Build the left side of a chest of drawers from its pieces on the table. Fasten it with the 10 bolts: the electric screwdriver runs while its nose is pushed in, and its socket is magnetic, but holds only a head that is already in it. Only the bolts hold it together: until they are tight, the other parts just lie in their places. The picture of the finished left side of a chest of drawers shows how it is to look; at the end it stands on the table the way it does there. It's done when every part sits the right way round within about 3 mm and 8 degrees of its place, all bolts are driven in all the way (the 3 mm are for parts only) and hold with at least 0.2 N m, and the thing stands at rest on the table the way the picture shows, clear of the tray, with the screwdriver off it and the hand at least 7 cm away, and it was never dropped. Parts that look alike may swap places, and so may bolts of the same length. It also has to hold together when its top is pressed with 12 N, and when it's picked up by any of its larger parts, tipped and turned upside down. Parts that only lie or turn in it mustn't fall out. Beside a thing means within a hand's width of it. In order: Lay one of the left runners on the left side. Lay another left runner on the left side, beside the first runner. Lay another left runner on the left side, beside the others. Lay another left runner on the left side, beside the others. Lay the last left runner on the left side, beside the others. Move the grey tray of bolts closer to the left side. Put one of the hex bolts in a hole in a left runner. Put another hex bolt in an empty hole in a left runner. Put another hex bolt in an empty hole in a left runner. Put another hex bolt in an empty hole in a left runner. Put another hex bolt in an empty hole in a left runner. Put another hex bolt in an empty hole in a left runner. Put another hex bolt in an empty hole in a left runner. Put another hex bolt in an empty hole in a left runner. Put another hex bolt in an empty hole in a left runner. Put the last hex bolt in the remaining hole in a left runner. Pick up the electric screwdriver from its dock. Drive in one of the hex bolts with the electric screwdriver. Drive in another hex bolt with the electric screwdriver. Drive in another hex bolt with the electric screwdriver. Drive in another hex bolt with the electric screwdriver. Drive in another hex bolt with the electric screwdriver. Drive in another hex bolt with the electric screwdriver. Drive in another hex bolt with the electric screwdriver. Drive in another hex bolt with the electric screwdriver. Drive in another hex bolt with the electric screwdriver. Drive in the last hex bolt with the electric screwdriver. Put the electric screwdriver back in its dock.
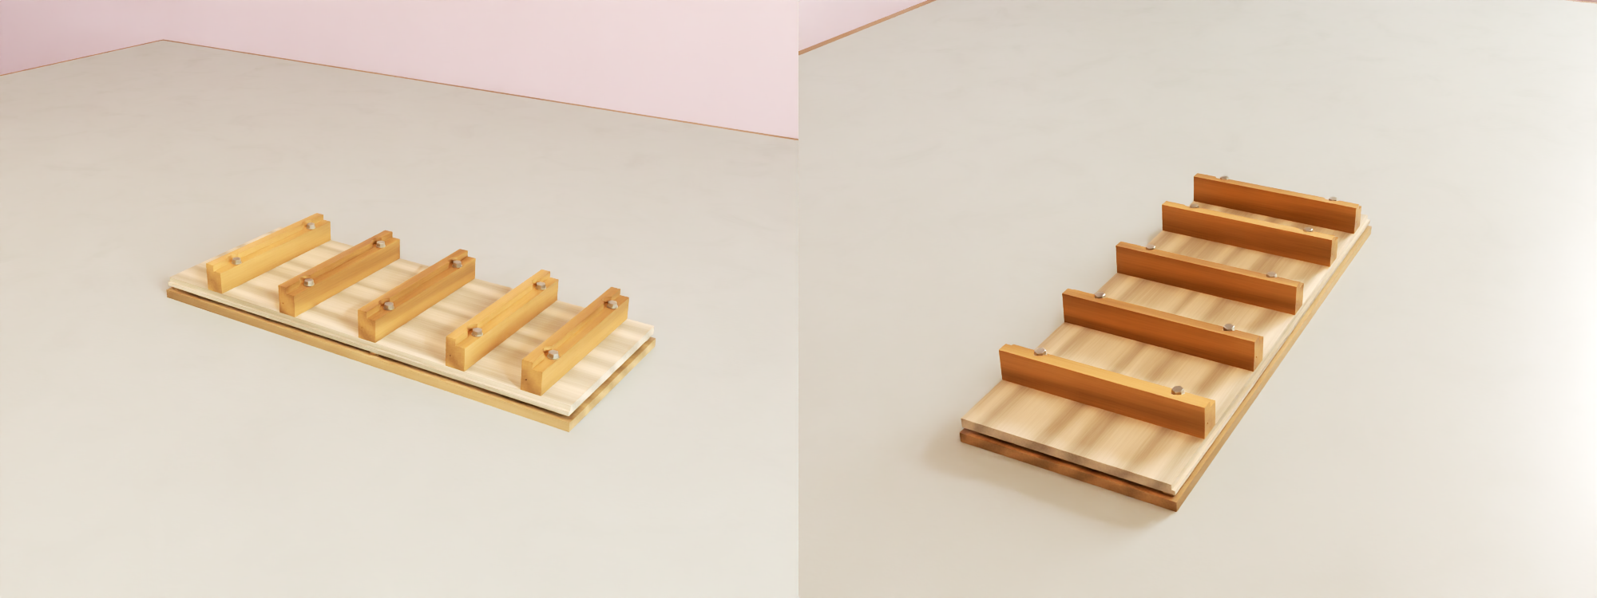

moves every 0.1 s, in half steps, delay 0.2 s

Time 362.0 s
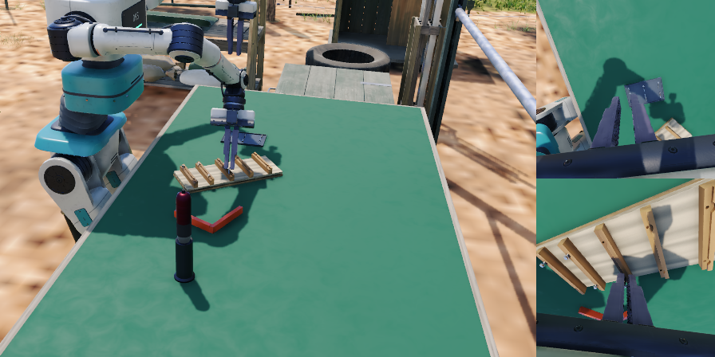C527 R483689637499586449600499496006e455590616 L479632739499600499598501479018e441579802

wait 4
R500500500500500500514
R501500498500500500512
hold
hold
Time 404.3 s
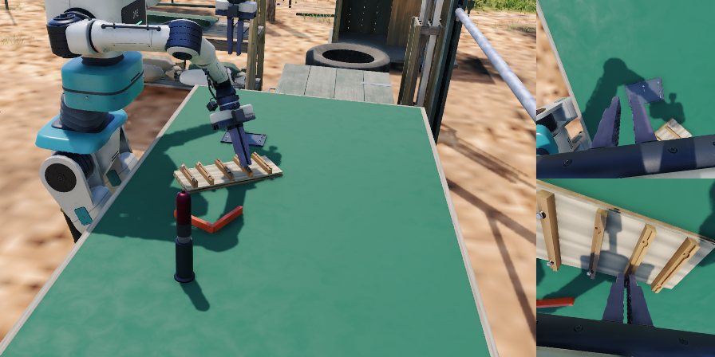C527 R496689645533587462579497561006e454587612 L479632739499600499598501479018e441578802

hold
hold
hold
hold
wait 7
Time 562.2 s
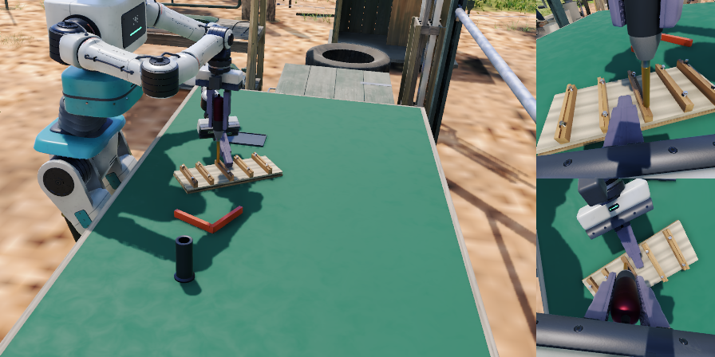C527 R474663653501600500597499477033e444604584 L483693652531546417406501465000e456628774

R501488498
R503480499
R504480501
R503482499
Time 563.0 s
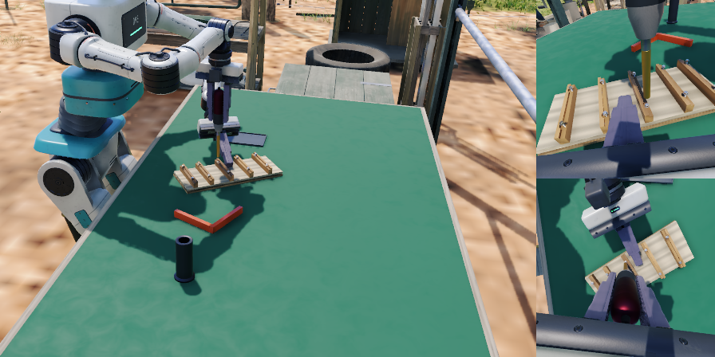C527 R473657653501600500597500477033e444601585 L483693652531546417406501465000e456628774

R461486476
R457488474
R462490477
R471492483
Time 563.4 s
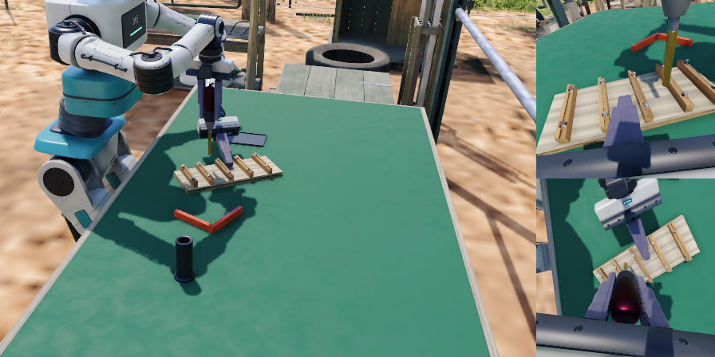C527 R466654649501600500597499477033e441600580 L483693652531546417406501465000e456628774

R481496489
R488498492
R493498496
hold
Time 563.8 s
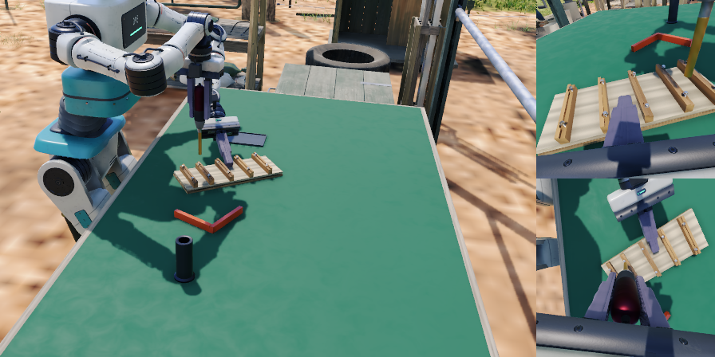C527 R460653645501600500597499477033e438599575 L483693652531546417406501465000e456628774

hold
hold
hold
hold
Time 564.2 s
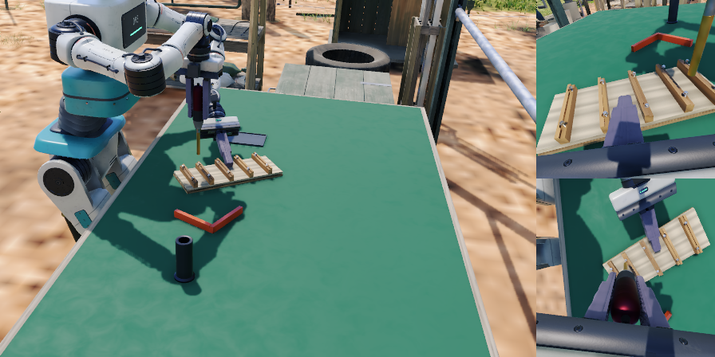C527 R459653645501600500597500477033e437599574 L483693652531546417406501465000e456628774

hold
hold
hold
hold
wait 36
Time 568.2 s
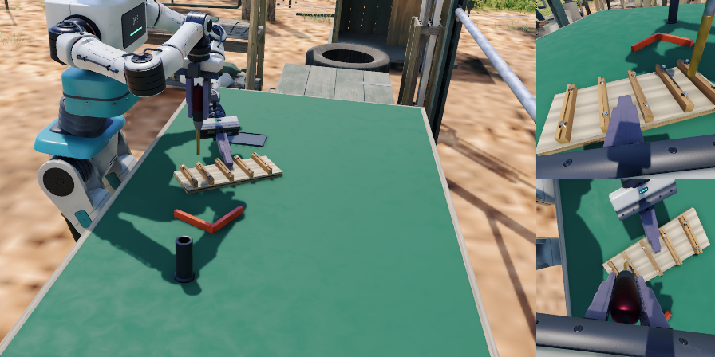C527 R459653645501600500597500477033e437599574 L483693652531546417406501465000e456628774

R502508501
R502516501
R501524503
R502528504
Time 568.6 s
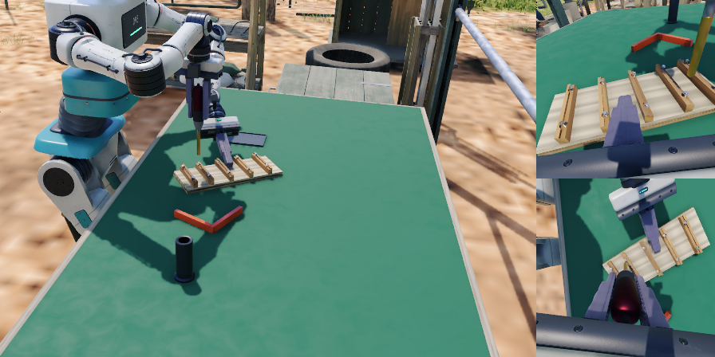C527 R460653645501600500597500477033e437600574 L483693652531546417406501465000e456628774

R503522502
R503512499
R500506500
hold
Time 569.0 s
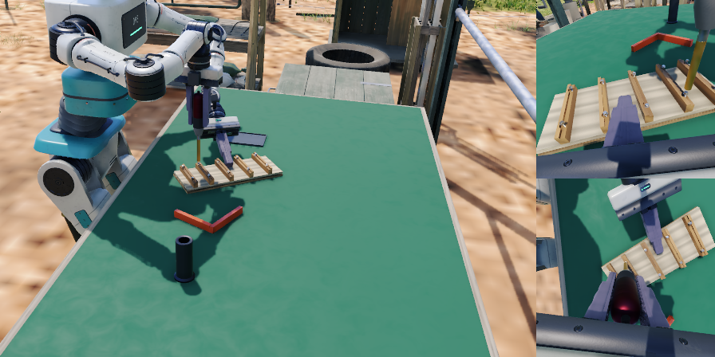C527 R460659646500600500597500477033e437602575 L483693652531546417406501465000e456628774

hold
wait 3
R503500499
R502504501
R502504501
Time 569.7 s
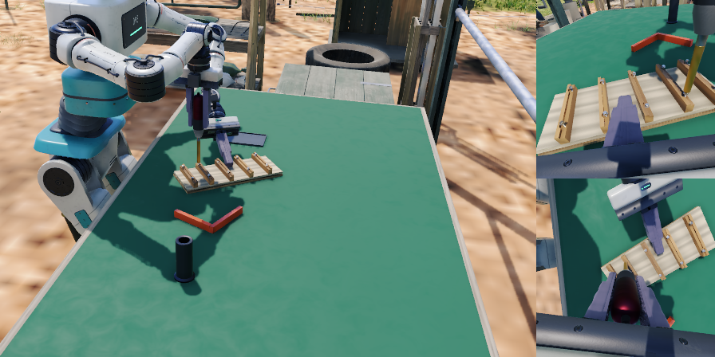C527 R460660646501600500597500477033e437603575 L483693652531546417406501465000e456628774

R502504501
hold
R501504498
hold
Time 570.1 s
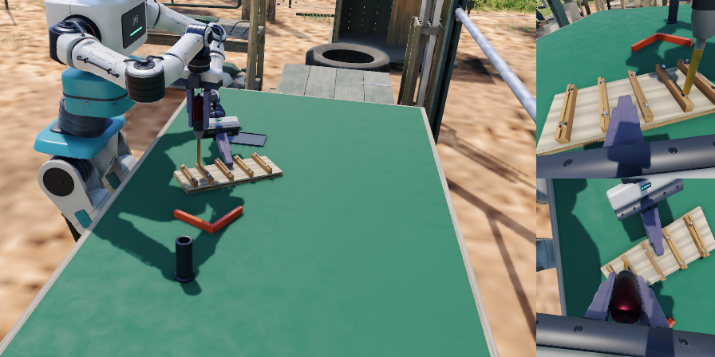C527 R460661646500600500597500477033e437603575 L483693652531546417406501465000e456628774

R503504499
R503506499
hold
hold
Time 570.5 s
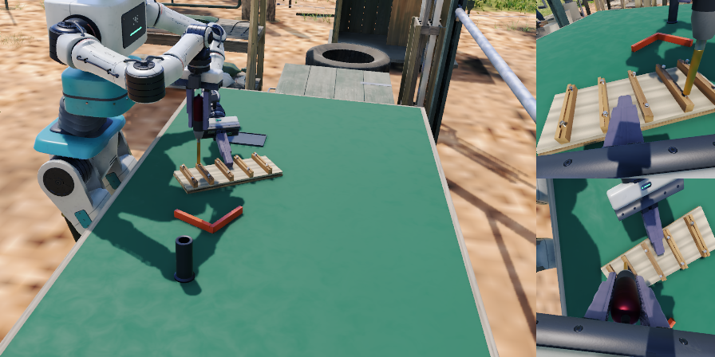C527 R460661646500600500597500477033e437604575 L483693652532546417406501465000e456628774

hold
R501506498
hold
hold
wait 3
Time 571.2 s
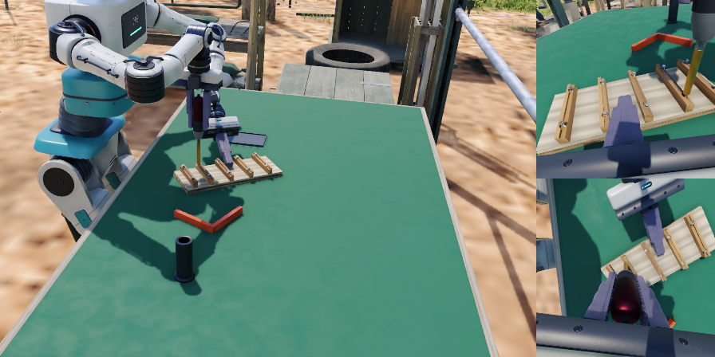C527 R460661646500600500597500477033e437604575 L483693652532546417406501465000e456628774

hold
hold
hold
R501506498
hold
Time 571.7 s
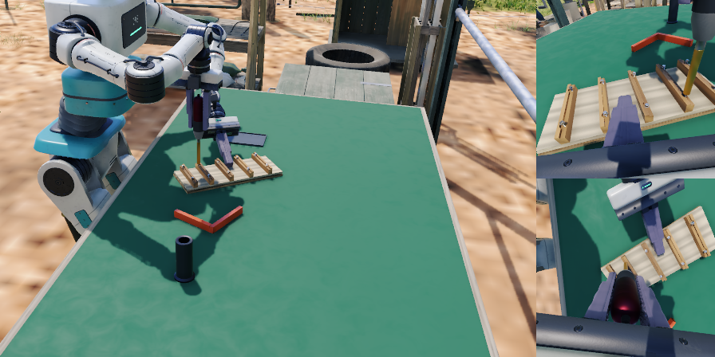C527 R460661646500600500597500477033e437604575 L483693652532546417406501465000e456628774

hold
hold
hold
hold
